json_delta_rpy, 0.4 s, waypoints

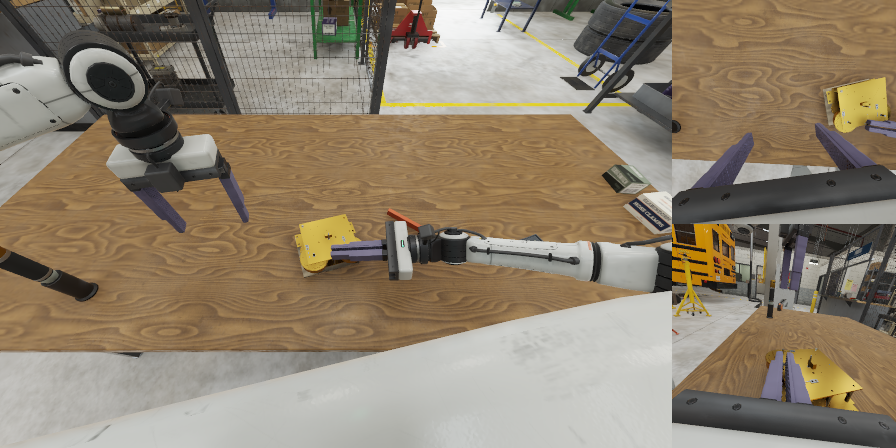R 404 -72 87, 26 94 -20, 96 -27 0, 6. L 459 166 209, 0 0 -100, 0 -100 0, 110. Base. Head -12 54. Camera 142 -15 569, 58 -12 -81, -21 -98 0

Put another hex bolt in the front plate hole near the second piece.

{"right": {"position": {"x": 0.0, "y": 0.0, "z": -4.0}, "rotation": {"roll": -0.1, "pitch": 0.0, "yaw": 0.0}, "grip": 0.00}, "left": {"position": {"x": 0.1, "y": 0.0, "z": 0.0}, "rotation": {"roll": 0.0, "pitch": 0.0, "yaw": -0.6}}}
